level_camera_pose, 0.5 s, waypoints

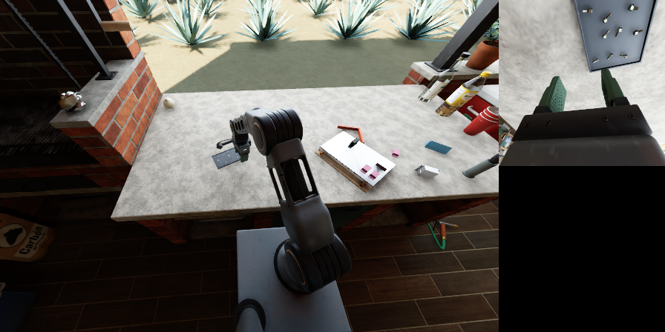R -40 658 549, 1 100 0, -42 1 91, 60. Base. Head -4 54. Camera 716, 0 81 59, 100 0 0
R490664387501600500458501591060 B500500500 E500500

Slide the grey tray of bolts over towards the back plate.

R483668388500600500453500588060 E499500
